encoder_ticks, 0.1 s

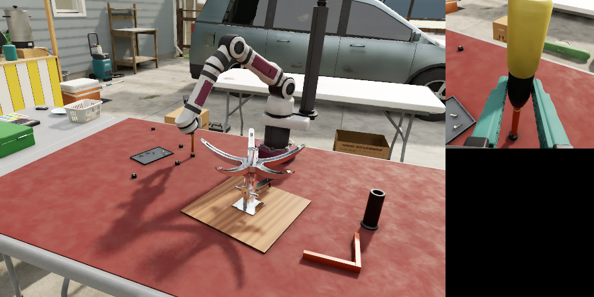R joints 31 53 95 -85 111 -62, 158 -306 147, -88 -35 -33, -37 93 1, 29. Camera 1217 218 557, -86 -32 -40, -36 93 3
2399,2646,3131,1083,3314,1348,29

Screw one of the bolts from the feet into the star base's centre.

2400,2650,3134,1086,3307,1355,0
